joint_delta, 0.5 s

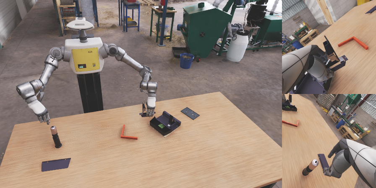R joints 40 34 0 105 52 -100 -5, 683 -314 1029, 1 0 -100, 83 56 1, 24, tips 14 22 134, 16 79 136, 7 47 80, -11 44 71. L joints 13 54 -12 107 54 -62 12, 619 424 860, 3 -10 -99, -96 26 -5, 21, tips 16 -32 134, 24 -69 135, 6 -69 135, -12 -69 131. Torso joints 732. Base. Camera 1690 -12 1892, -77 26 -58, 30 95 4

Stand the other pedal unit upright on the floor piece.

R500500500500500500500501t500500500i500500500m500500500r500500499 L483498543466386457665486t498468487i498517494m500511495r500504498
